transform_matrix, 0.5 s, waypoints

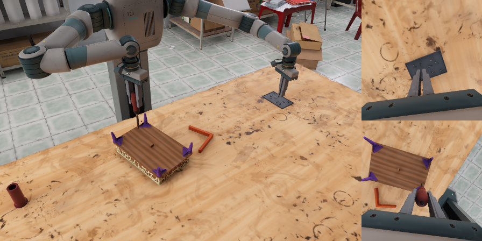R 479 -230 968, 0 0 -100, -94 -35 0, 36. L 643 565 817, 1 3 -100, -98 22 0, 6. Base. Camera 1458 -644 1684, -66 44 -62, 55 83 0
right matrix: 0.346 -0.938 -0.001 0.479 -0.938 -0.346 -0.002 -0.230 0.001 0.002 -1.000 0.968; gripper: 0.036
left matrix: -0.215 -0.977 0.006 0.643 -0.976 0.215 0.032 0.565 -0.032 0.001 -0.999 0.817; gripper: 0.006
base: 0.000 0.000 0.000

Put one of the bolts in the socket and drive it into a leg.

right matrix: 0.345 -0.938 -0.001 0.479 -0.938 -0.345 -0.001 -0.230 0.001 0.001 -1.000 0.961; gripper: 0.000
left matrix: -0.215 -0.977 0.006 0.643 -0.976 0.215 0.032 0.565 -0.033 0.001 -0.999 0.818; gripper: 0.007
base: 0.000 0.000 0.001
